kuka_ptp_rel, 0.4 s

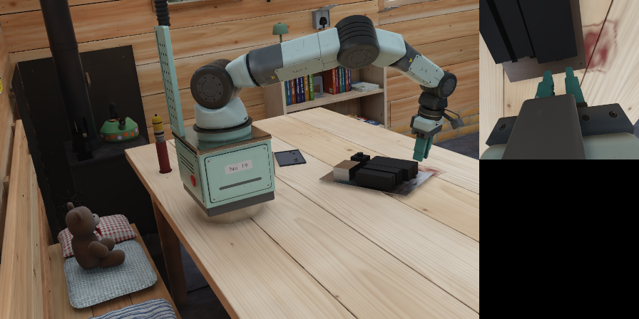R joints 40 74 46 70 -42 63 -107, 555 -163 84, -11 18 -98, 91 41 -3, 22. Camera -417 -1296 622, 32 89 -33, 92 -37 -11

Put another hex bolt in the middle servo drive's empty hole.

PTP_REL {A1 -6.20, A2 -0.31, A3 -2.86, A4 -3.73, A5 10.50, A6 14.40, A7 18.23}
GRIP(30.1)
